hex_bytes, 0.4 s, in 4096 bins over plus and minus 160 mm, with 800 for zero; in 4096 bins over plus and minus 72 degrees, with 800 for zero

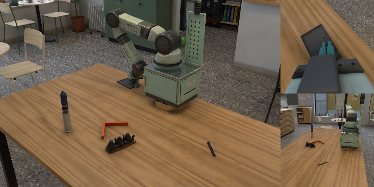R -63 861 1919, -22 72 66, 95 0 32, 7. Camera 883, -1 45 89, 100 1 0

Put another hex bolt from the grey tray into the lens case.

8207E87CF8027FA7F7FFF
